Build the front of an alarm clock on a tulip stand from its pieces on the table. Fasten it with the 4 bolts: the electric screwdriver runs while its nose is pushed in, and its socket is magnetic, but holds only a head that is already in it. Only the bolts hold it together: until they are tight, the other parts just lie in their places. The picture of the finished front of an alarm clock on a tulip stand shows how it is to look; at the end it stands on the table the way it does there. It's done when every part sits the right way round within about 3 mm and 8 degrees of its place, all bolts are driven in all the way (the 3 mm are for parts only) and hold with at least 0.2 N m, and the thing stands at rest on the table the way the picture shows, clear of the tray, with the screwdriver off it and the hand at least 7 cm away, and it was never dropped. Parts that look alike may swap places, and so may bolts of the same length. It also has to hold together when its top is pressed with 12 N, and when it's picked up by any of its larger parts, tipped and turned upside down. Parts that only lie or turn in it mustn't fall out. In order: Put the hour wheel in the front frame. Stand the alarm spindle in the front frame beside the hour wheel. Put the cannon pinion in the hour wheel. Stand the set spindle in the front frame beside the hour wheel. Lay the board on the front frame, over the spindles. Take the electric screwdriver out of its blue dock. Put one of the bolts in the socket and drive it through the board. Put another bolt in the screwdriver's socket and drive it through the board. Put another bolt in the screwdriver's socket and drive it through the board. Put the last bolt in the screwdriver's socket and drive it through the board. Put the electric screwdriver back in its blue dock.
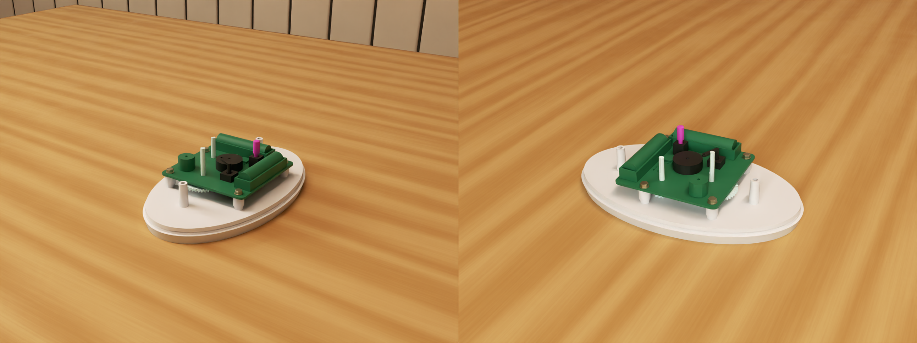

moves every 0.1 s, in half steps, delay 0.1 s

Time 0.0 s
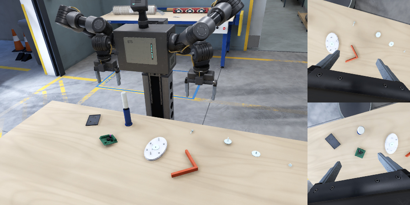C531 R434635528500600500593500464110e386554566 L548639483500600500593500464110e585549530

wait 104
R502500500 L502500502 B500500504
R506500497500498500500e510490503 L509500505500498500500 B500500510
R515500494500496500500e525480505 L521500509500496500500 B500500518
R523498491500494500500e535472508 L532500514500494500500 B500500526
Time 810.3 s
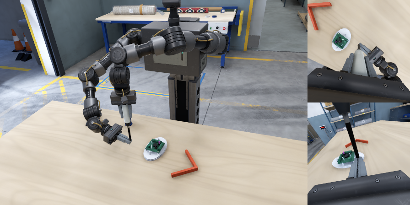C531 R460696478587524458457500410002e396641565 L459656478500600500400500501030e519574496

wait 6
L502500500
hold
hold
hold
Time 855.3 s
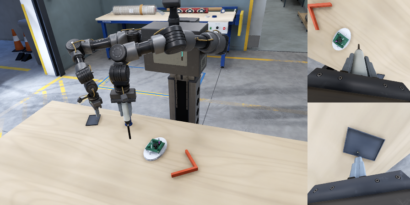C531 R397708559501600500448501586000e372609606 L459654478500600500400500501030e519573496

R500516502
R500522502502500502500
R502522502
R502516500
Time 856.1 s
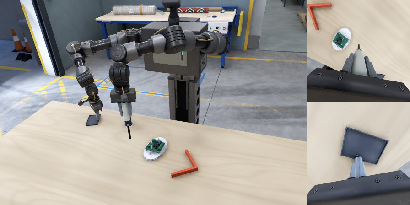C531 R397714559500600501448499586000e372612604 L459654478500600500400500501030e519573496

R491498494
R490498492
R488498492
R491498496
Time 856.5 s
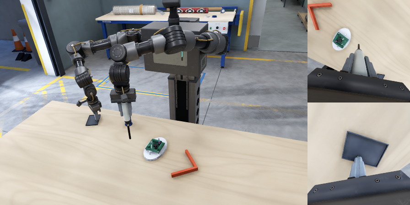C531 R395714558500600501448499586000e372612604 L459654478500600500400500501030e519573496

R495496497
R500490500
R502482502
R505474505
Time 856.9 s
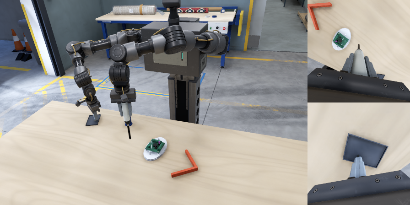C531 R394712557500600501448499586000e372611604 L459654478500600500400500501030e519573496

R507472505
R507478503
R505488503e500488500
R502494502
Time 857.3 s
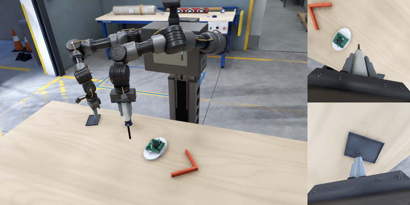C531 R395707558500600501448499586000e372609606 L459654478500600500400500501030e519573496

hold
hold
L500496500
hold
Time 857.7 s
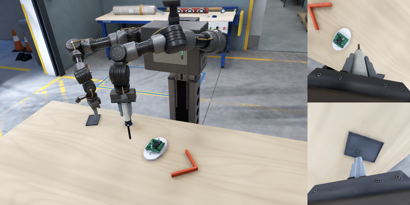C531 R395707558500600501448499586000e372608605 L459654478500600500400500501030e519572496

hold
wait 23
R500500500503500495514
R500500500510494488509
R498500500516488478500
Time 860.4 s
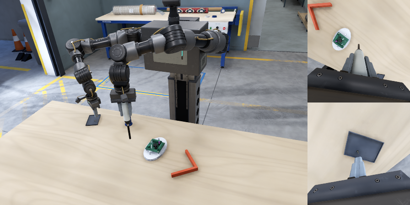C531 R395707558502600502448499585007e372608604 L459654478500600500400500501030e519572496

R498500500520486471500
R498502500522484469500
R498508500520486471500
R498514500515490476500
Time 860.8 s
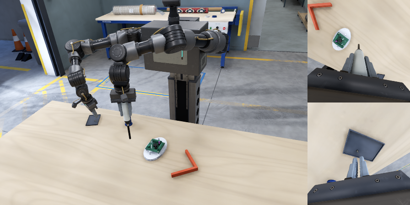C531 R395708558521596518439499579008e374609596 L459654478500600500400500501030e519572496

R500518500509494486500
R500520500505496493500
R500520502
R500516502
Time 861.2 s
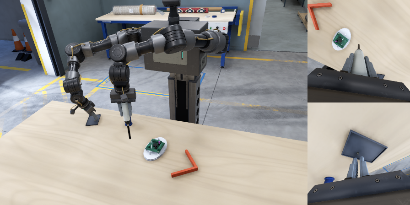C531 R394712558530592525436500577008e375612591 L459654478500600500400500501030e519572496

R500512500
R500508500500500502503
R500504500500500502503
R500500500500500500503
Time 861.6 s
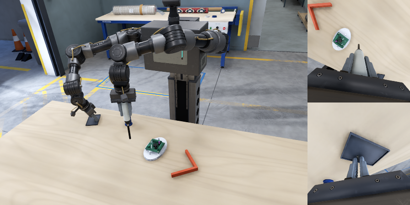C531 R394714558529592525436500577008e375613591 L459654478500600500400500501030e519572496

R498500498500500500496
R495500497
R495500495
R495502495
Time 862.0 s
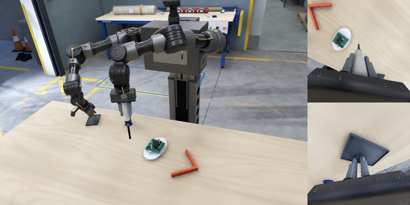C531 R394714558529592525436499577004e376613590 L459654478500600500400500501030e519572496

R497500495
R497502497495500505500
R498504498486500513500
R498504500480500523500
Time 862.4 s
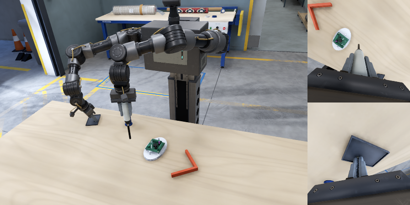C531 R393714557527594523436500576004e375613592 L459654478500600500400500501030e519572496

R498504500477500527500
R498504500477500527500
R498504498477502527500
R500504498480502523500
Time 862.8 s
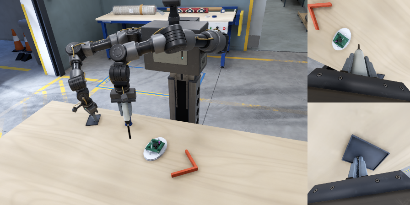C531 R393715557508599508435500576004e373612601 L459654478500600500400500501030e519572496

R500502500488500513500
R500502500497500503495
hold
hold
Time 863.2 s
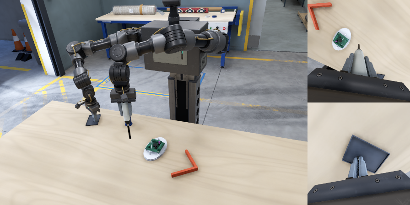C531 R393715557500600500436500577003e373612604 L459654478500600500400500501030e519572496

hold
hold
hold
hold
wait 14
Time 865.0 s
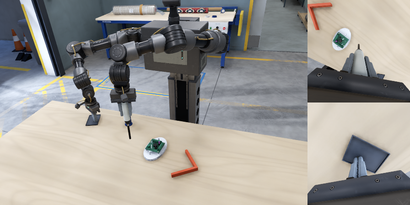C531 R393715557500600500436500577002e373612604 L459654478500600500400500501030e519572496

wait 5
R500498500500498500500
R503488497500496498500
R509474492497494497500e498482502
R522468479494484491500
R535472462490470484500
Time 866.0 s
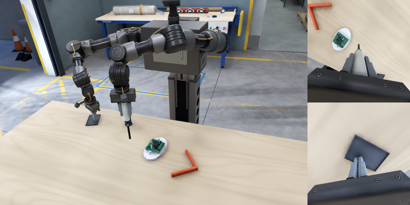C531 R394711555503600498432504573002e372610604 L459653478500600500400500501030e519572496

R547478441483458477500
R556482427478448472500
R563488423471444471500
R567488420467444470500
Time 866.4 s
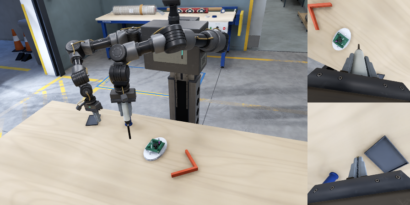C531 R405707541523597489414526544002e373610600 L459654478500600500400500501030e519572496

R567488420464446473500e506512470
R565488423462448475500
R563486423458450476500
R563484423454452477500
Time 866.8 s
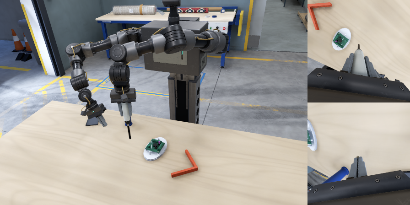C531 R419705525547586478412548499002e375614594 L459654478500600500400500501030e519572496

R562486424451454480500
R562488424449456482500
R563486423445458483500
R562486424443462483500
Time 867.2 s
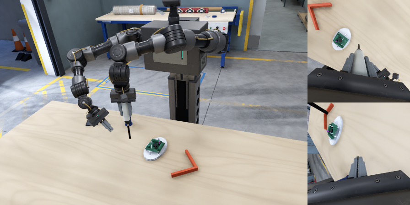C531 R432702509566568469427550455002e378620586 L459654478500600500400500501030e519572496

R562486424439466484500
R560484424440470486500
R560484426438472487500
R560486426438476487500
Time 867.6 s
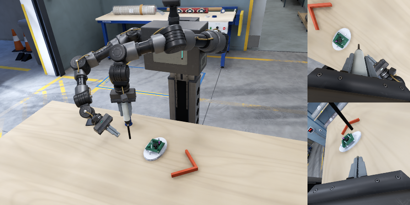C531 R444699493580546462446530421002e385630576 L459654478500600500400500501030e519572496

R561486430443482490500
R557488441451488492500
R548490455466492495500
R539496471483496495500
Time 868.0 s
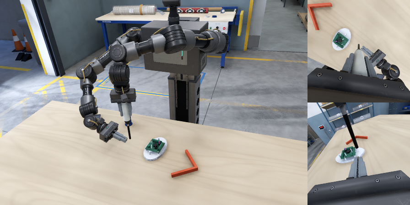C531 R456696480587526459456503410002e394639567 L459654478500600500400500501030e519572496

R527498484
R515500493498500500500
R505498497
hold
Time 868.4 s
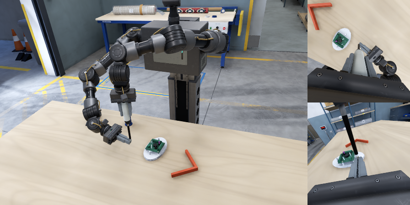C531 R459696478588524458457501410002e397641565 L459654478500600500400500501030e519572496

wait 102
L500500500
L500504500
L500508498
L500506498
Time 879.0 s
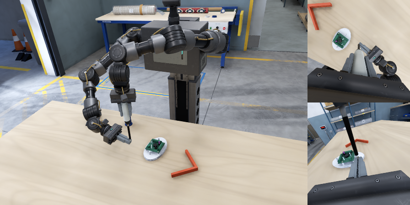C531 R459696478588525458457501410002e397641565 L459654478500600500400500501030e519573496

L500504500
L500502502
L500502500
L500502500
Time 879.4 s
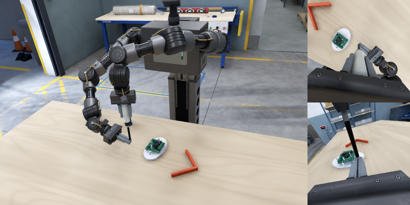C531 R459696478588525458457501410002e397641565 L459656478500600500400500501030e518574496

L500504500
L500504500500500500500
hold
hold
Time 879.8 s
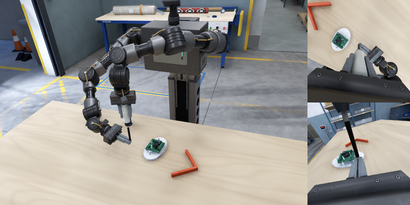C531 R459696478587525458457501410002e397641565 L459656478500600500400500501030e518574496

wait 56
L500504502
L500506502
hold
L500508500
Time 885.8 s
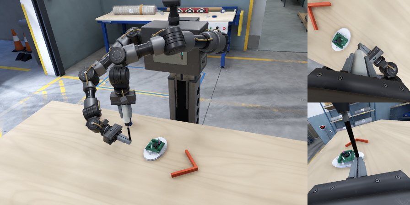C531 R459696478587525458457501410002e397641565 L459656478500600500400500501030e518574496

hold
hold
L500506502
hold
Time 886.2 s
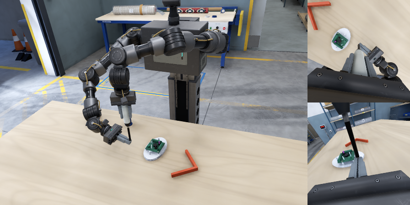C531 R459696478587525458457501410001e397641565 L459657478500600500400500501030e518575496

L500504502
hold
L500502500
L500500502
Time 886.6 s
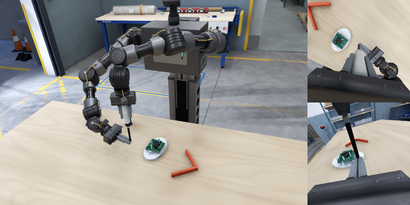C531 R459696478587525458457501410001e397641565 L459657478500600500400500501030e518575496

L500498502
L500498502
hold
hold
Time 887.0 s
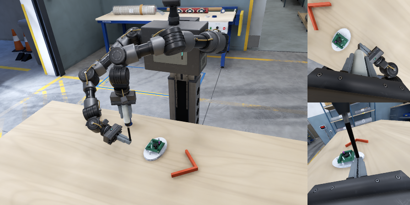C531 R459696478587525458457501410002e397641565 L459656478500600500400500501030e518574496

hold
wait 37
R502498500500500498515
R502498500500500498508
hold
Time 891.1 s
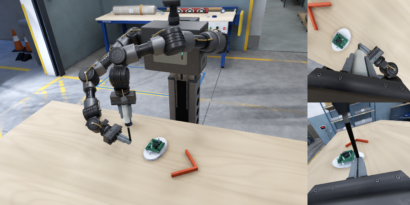C531 R460696478588524458457501410010e397641565 L459657478500600500400500501030e518574496

hold
hold
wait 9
R495498507500502502500 L504494501
R487496517502504502500 L511488502
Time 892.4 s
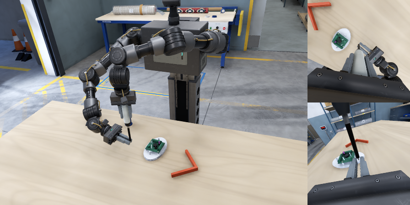C531 R459696478587525458457501410010e396641565 L459657478500600500400500501030e518574496

R491496533505512505500 L529490502
R504498546510520508500 L546502505
R524500554515528511500e458484562 L562516503
R541504559519538514500 L570530504
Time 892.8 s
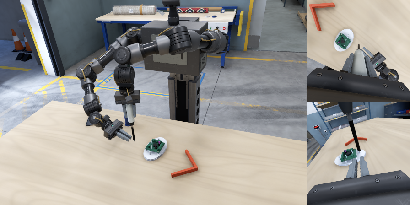C531 R460696487580532449445504417010e389638576 L468657479500600500400500501030e528573488

R555506550519544514500 L564536503
R561506538522550516500 L549540502
R565504517520554516500 L529538500
R567504500520558516490e545542452 L514534499
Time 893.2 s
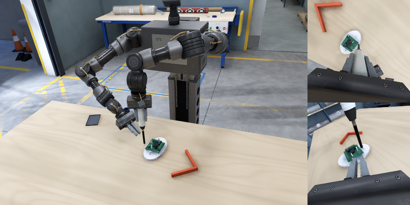C531 R472697494554549431419507441010e388642580 L478665479500600500400500501030e537577480

R567508478517556513500 L506524501
R563508458513554514500 L502512500
R557508451511548512500 L500504500
R550508448506542511500
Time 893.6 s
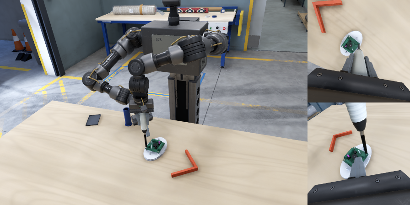C531 R485698488522560423403504476000e404651564 L479669479500600500400500501030e537579480

R536512460504532507500
R523516475503520505500
R511514485503510503500
R505512493500504502500
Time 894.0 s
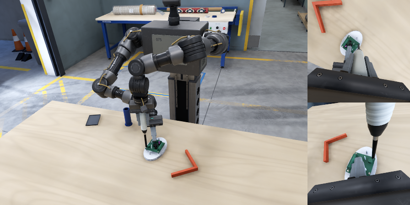C531 R490701481507562422400500492000e417656557 L478669479500600500400500501030e537579480

hold
R500502500
hold
hold
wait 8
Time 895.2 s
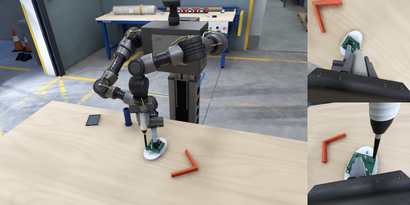C531 R490702481506562422400500492000e417656556 L478669479500600500400500501030e537579480

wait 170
R500504500 L500498500
R498510500 L498500500
R498512502
R500512502
R500510500
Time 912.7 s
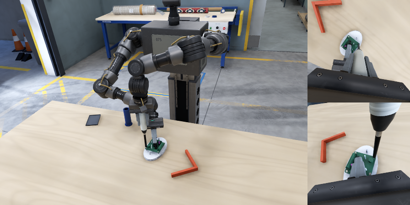C531 R490704481506562422400500492000e417656556 L478670479500600500400500501030e536580480

R502508500 L500500500
R500506500
R500506502 L500502500
hold
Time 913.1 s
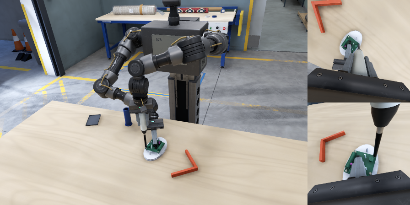C531 R490705481506562421400500492000e417655555 L478670479500600500400500501030e536580480

L502502500
L502504500
hold
L500506500
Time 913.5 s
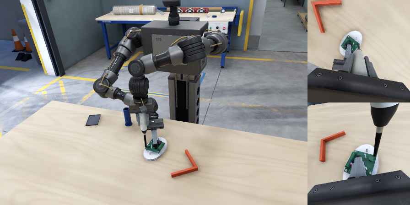C531 R490705481506561421400500492000e417655555 L478670479499600500400499501030e537580480

L500506500500500498500
hold
hold
hold
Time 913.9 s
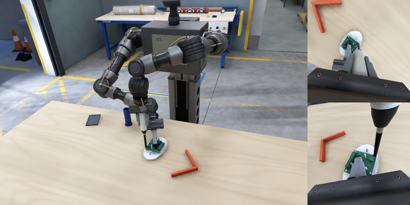C531 R490705481506561421400500492000e417655555 L478670479500600500400500501030e536580480

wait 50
L500502498
L500498498
hold
L502500498
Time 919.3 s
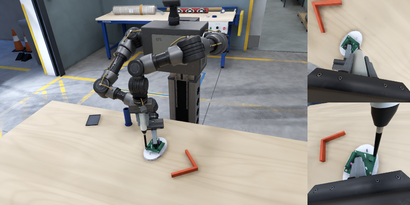C531 R490705481506561421400500492000e417655555 L478670479500600500400500501030e536580480

hold
L502498498
hold
L500500500
